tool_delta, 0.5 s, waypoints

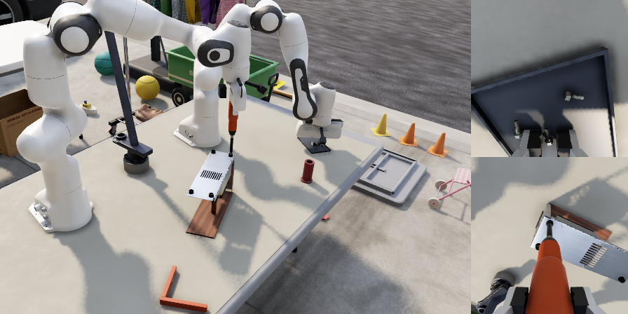R 34 653 1358, 2 100 1, 19 1 -98, 35. L 430 996 1752, 0 100 0, -100 0 -3, 12. Camera 1012, 3 53 85, 100 -6 0

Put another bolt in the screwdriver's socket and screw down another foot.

R499500502500500499465 L511499475500500500500
